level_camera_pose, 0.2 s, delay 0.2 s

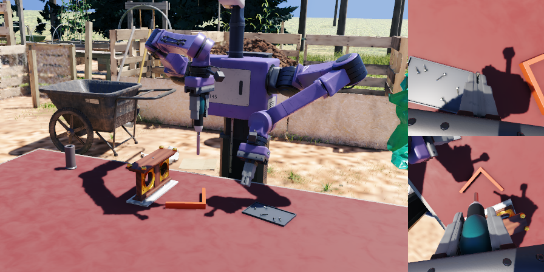R -9 287 1262, 0 100 0, -60 0 -80, 35. L 148 497 1211, -27 84 -46, -86 1 51, 2. Base. Camera 593, 1 27 96, 100 -2 0
R498572566500600500440500420035 L537624553473584454414501551002 B500500500

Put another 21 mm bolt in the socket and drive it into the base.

R498571566500600500440500420025 L524619557468563429409501542004
